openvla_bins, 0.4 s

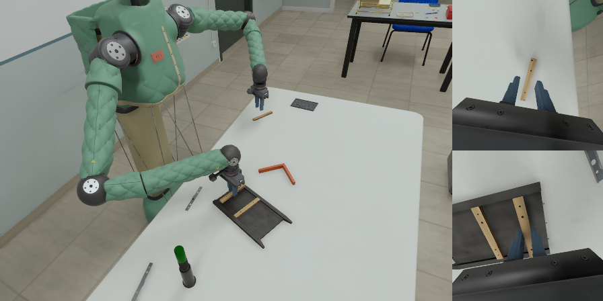R 30 179 1278, 8 76 65, -65 -45 61, 15. L 194 -255 1708, 6 78 62, -53 -50 69, 32. Camera 1011, -8 -76 -65

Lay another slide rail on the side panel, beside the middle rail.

128 128 129 128 128 128 0 130 139 140 131 130 128 75
